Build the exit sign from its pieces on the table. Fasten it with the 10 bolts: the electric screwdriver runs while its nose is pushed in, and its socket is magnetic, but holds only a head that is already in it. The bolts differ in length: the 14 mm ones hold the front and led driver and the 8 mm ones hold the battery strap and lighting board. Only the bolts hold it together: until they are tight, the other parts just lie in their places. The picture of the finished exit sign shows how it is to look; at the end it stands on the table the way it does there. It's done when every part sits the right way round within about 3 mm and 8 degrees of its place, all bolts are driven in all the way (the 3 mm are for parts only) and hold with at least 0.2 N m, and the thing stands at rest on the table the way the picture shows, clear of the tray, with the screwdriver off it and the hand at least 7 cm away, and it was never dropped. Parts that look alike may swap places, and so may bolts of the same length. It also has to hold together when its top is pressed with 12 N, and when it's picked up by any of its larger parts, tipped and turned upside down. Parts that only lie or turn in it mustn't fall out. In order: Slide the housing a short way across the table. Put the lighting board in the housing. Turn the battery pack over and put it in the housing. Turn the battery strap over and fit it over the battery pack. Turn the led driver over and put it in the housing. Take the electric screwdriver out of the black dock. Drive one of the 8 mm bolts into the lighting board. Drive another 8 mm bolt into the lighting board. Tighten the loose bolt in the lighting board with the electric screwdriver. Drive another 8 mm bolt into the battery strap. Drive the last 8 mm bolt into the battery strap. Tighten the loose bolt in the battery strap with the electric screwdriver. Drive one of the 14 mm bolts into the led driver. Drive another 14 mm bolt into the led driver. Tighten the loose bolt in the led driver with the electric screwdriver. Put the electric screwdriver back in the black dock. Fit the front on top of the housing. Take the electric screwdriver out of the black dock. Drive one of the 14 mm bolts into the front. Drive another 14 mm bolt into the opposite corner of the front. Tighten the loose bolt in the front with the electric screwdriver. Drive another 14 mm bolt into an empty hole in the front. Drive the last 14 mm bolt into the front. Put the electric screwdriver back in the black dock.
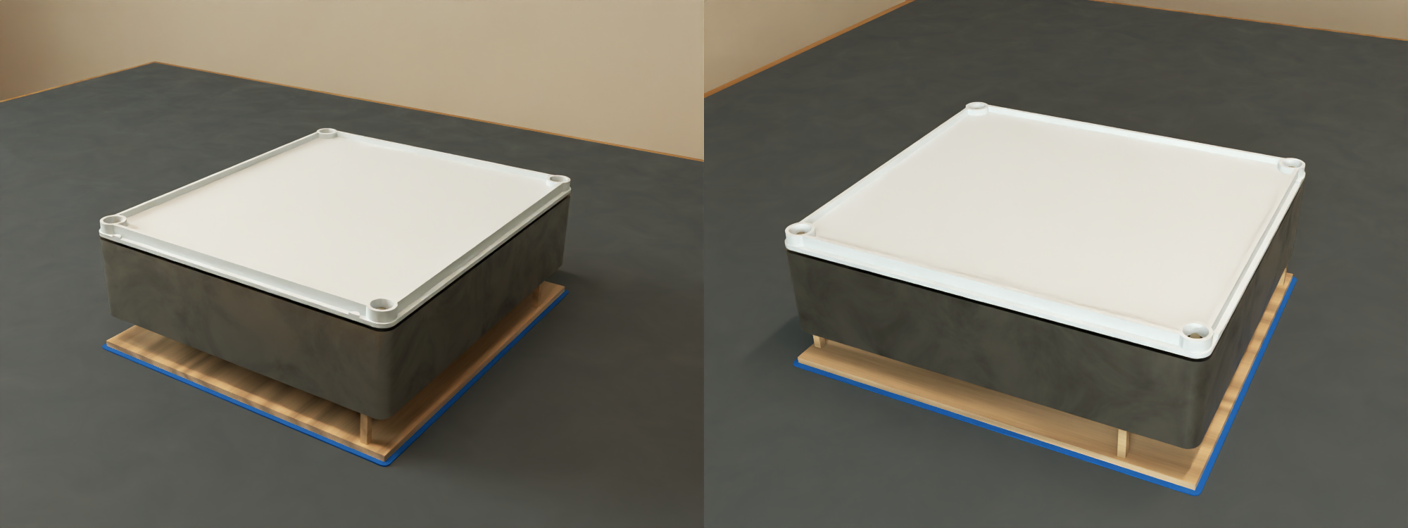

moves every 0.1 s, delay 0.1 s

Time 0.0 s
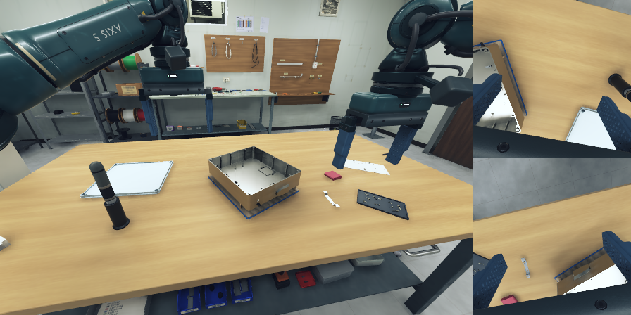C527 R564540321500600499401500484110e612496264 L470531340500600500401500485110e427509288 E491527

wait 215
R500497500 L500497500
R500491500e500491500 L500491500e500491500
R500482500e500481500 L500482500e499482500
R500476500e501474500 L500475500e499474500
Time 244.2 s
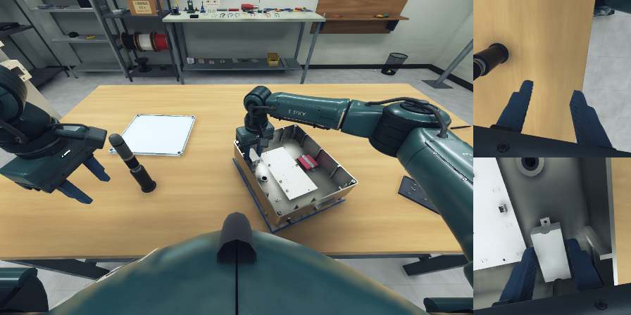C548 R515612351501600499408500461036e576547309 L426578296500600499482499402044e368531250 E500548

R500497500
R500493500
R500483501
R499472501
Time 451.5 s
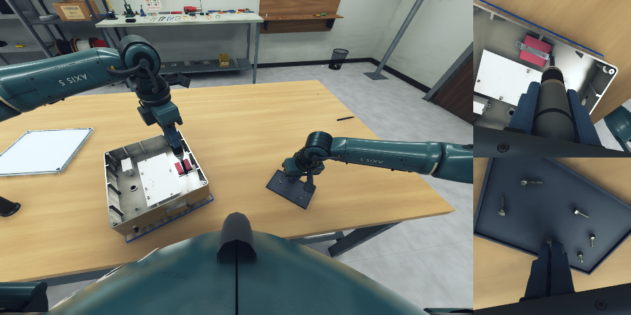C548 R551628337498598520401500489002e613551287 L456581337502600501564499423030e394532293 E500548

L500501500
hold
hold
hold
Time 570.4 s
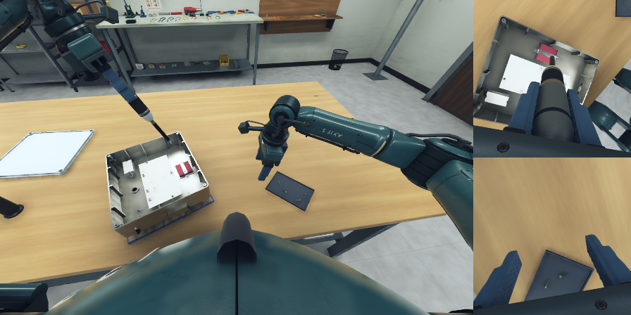C548 R521608335484599500499500600079e595559298 L432552347531595501561481423030e385531285 E500548

R526494491500500493500 L448503507500499512500
R524496492499500494516 L451507506500500512500e495490494
R520497493499500494500 L456516505500500511500
R516498495500500495500 L464524504500500509500
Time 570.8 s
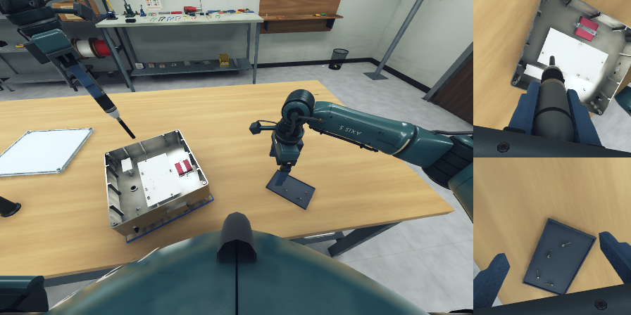C548 R532605331494600500499500600108e601556295 L411553350514599501564492423030e384527282 E500548

R511500496500500497500 L474534502500500508500
R507499497500500498500 L484535501500500505500
R503499498 L492535500500500503500
L497531500
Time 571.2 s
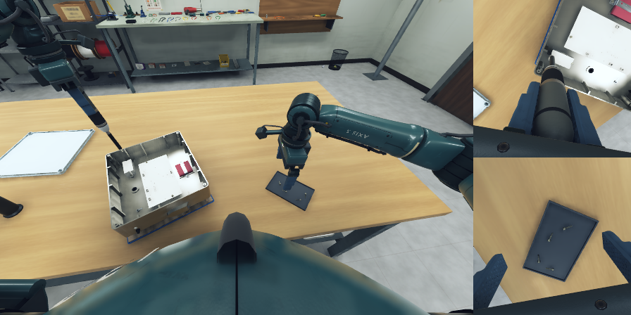C548 R537605329499600500499500600110e604555294 L399566351503600501564499423030e381531279 E500548

L500525501
L500517501
L500510501
L500504500
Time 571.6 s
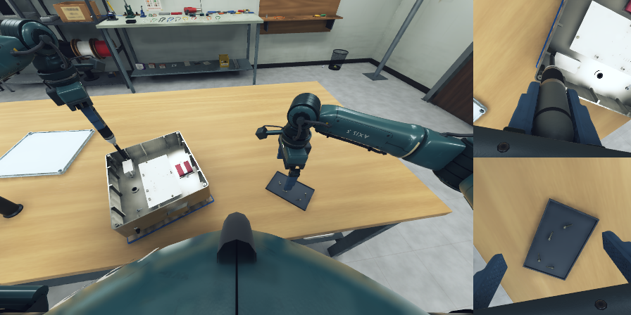C548 R537605329500600500499500600110e604555294 L398578351502600501564500423030e380535278 E500548

hold
L500499500
hold
hold
hold
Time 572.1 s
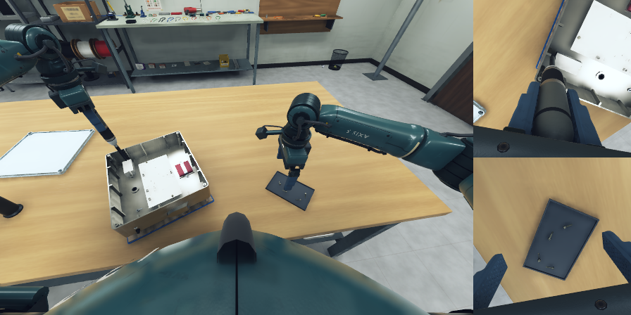C548 R537605329500600500499500600110e604555294 L398579351502600501564500423030e380535278 E500548

hold
hold
hold
hold
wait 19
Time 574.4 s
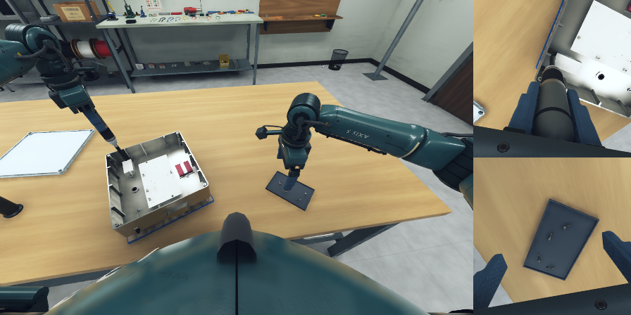C548 R537605329500600500499500600110e604555294 L398579351502600501564500423030e380535278 E500548

hold
hold
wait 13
L500500500
L500502501
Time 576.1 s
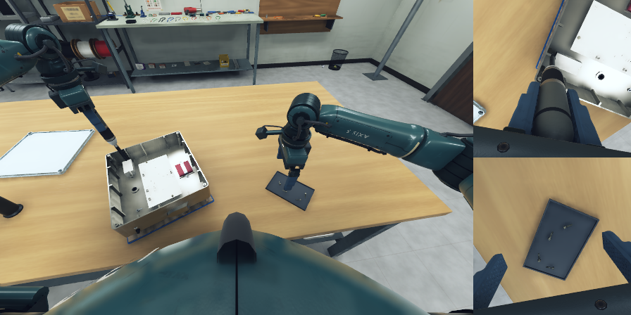C548 R537605329500600500499500600110e604555294 L398579351502600501564500423030e380535278 E500548

L500503501
L500503500
L500502499
L500501499
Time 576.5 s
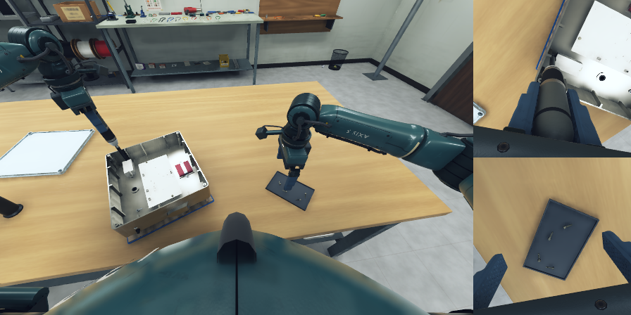C548 R537605329500600500499500600110e604555294 L398580352502600501564500423030e380536278 E500548

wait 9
L500500500
L501499500
L501498500
hold
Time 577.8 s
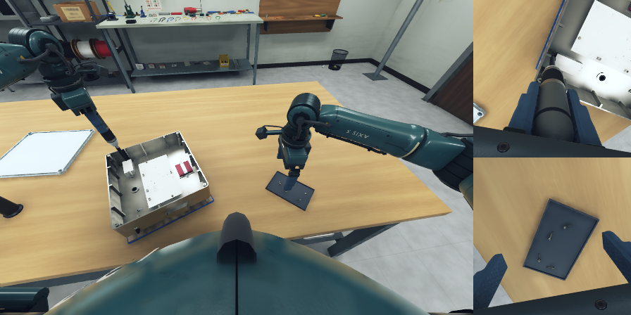C548 R537605329500600500499500600110e604555294 L398581352502600501564500423030e380536278 E500548

L500499499
L500502499
hold
L499502500
hold
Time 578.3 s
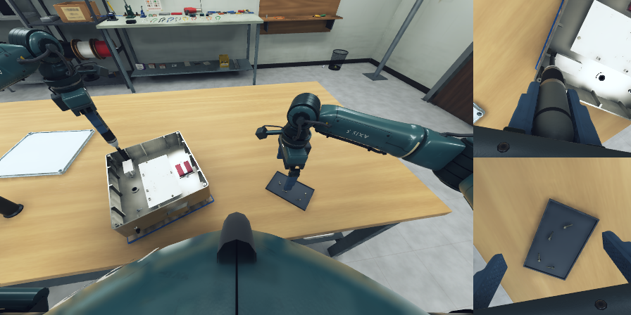C548 R537605329499600500499500600110e603555294 L398581351502600501564500423030e380536278 E500548

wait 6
L500502500
L500500500
L500498500
hold
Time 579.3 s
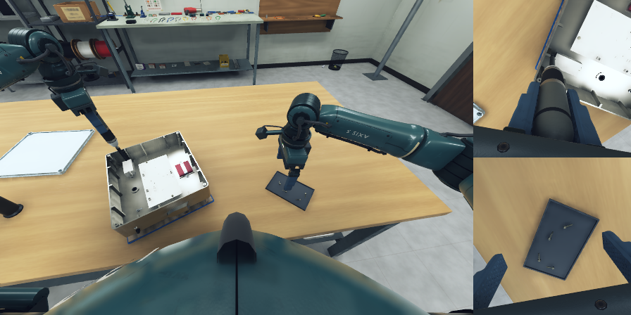C548 R537605329500600500499500600110e603555294 L398581351502600501564500423030e380536278 E500548

L501498500
L501500500
L501502500
hold
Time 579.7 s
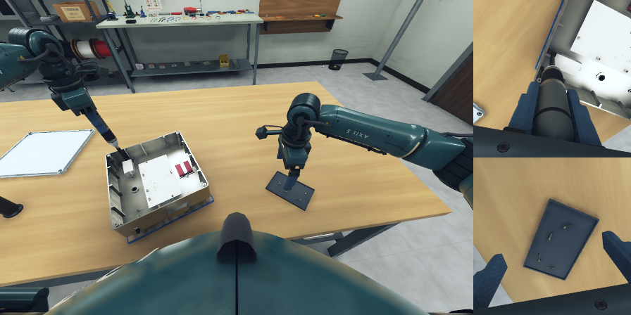C548 R537605329500600500499500600110e604555294 L398581351502600501564500423030e380536278 E500548

L500502500
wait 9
L500501500
L500499499
L499498499
hold
L500500500
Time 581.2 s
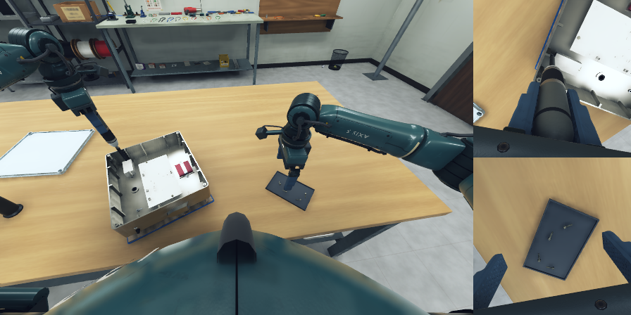C548 R537605329500600500499500600110e604555294 L398581351502600501564500423030e380536278 E500548

L501502500
hold
hold
hold
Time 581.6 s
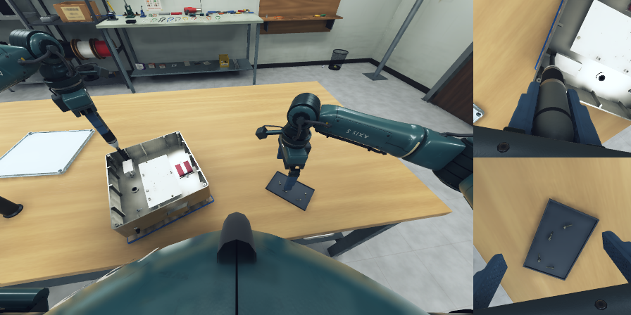C548 R537605329500600500499500600110e604555294 L398581351502600501564500423030e380536278 E500548

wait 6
L500500500
L500502500
L500503500
L499503500
hold
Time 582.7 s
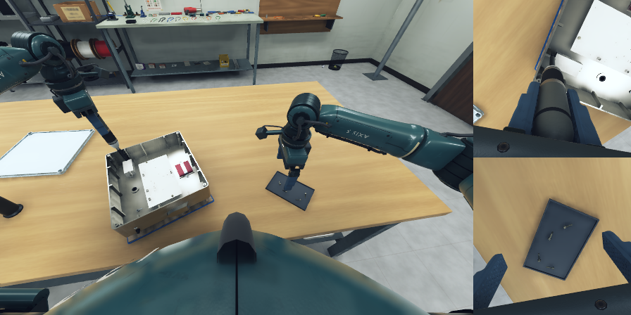C548 R537605329500600500499500600110e604555294 L398582351502600501564500423030e380536278 E500548

hold
hold
L500500500500500501500
hold
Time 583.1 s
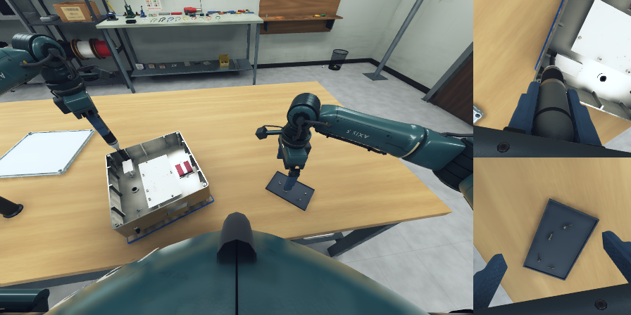C548 R537605329500600500499500600110e604555294 L398583351502600501564500423030e380537278 E500548

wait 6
L500502500
L500504499
L500506499
L500506500
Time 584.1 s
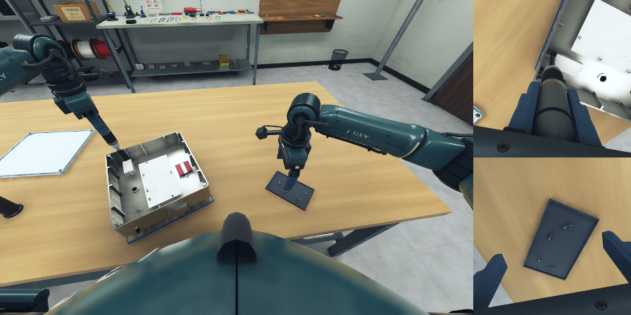C548 R537605329499600500499500600110e603555294 L398583351502600501564500423030e380537278 E500548

hold
L499505500
hold
hold
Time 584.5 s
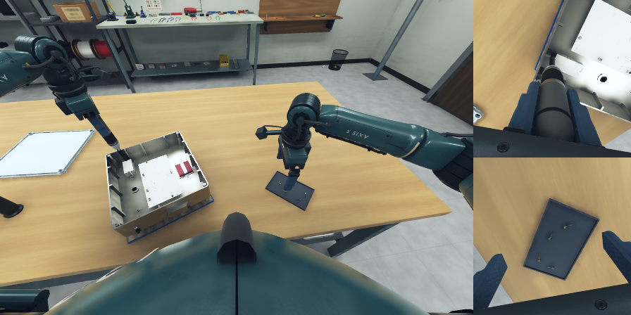C548 R537605329499600500499500600110e603555294 L398584351501600501564500423030e380537278 E500548

hold
hold
L499505500
hold
